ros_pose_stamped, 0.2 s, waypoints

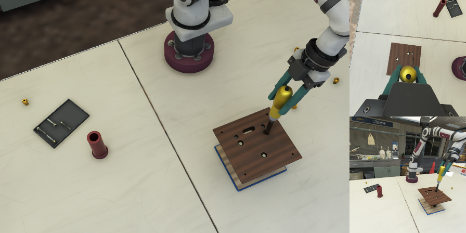R 413 22 264, 0 -37 -93, -100 0 0, 35. Camera 719 -395 1005, -45 21 -87, 43 90 0
pose: {position: {x: 0.4126, y: 0.0223, z: 0.2644}, orientation: {x: 0.695, y: -0.694, z: 0.135, w: 0.133}}
gripper: {position: 0.0348}

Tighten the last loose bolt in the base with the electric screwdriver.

pose: {position: {x: 0.4126, y: 0.0223, z: 0.2615}, orientation: {x: 0.694, y: -0.694, z: 0.135, w: 0.135}}
gripper: {position: 0.0003}
